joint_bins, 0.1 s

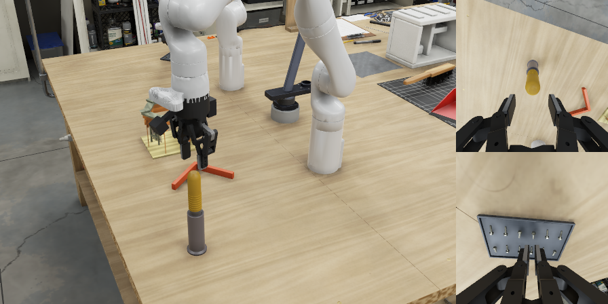R joints -59 33 9 124 28 19 87, 154 -710 51, -17 -19 -97, 74 -68 1, 8. L joints -16 30 9 74 -5 76 8, 541 517 265, -1 0 -100, 29 -96 -1, 51. Camera 864 1395 827, -36 -78 -51, -91 42 0

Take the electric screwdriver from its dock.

128 128 128 128 128 128 128 27 128 128 128 128 128 128 128 151
